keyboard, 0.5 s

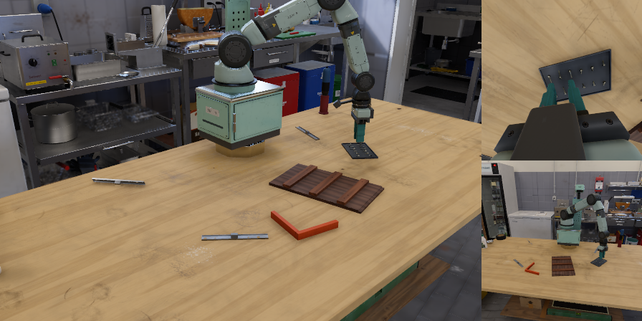R 455 603 1625, 4 100 -1, -1 -1 -100, 26. Camera 647, 0 40 92, 100 0 0

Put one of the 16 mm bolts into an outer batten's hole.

> a1 f11 w1
